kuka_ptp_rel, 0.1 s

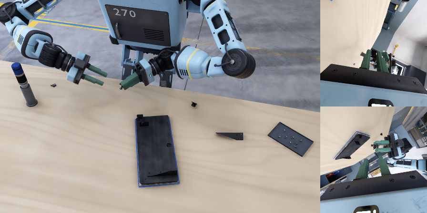R joints 67 56 -68 120 -66 41 -40, 367 -71 181, -8 90 -43, -95 7 31, 29. L joints 85 36 -124 135 -42 -65 19, 335 7 136, 67 -70 -26, 30 -7 95, 18. Torso joints 453. Base. Camera 1184 347 959, -67 -15 -72, -23 97 1

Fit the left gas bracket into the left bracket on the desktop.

R: PTP_REL {A1 -0.46, A2 -0.94, A3 -0.53, A4 -0.11, A5 -0.38, A6 -1.24, A7 1.12}
L: PTP_REL {A1 -1.33, A2 1.76, A3 1.10, A4 -2.14, A5 -8.05, A6 3.25, A7 10.19}
L: GRIP(15.2)
